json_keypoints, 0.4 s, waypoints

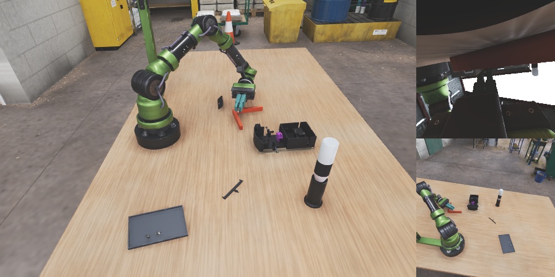R 313 112 57, -25 -93 -26, 96 -27 3, 6. Camera 260 -793 579, -7 80 -60, 100 5 -5
{"arm": {"points": [343.0, 223.6, 87.9, 300.0, 115.3, 56.3, 325.1, 108.3, 57.0]}}

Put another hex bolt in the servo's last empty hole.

{"arm": {"points": [381.3, 137.5, 159.4, 346.2, 53.5, 80.5, 364.0, 45.0, 84.2]}}
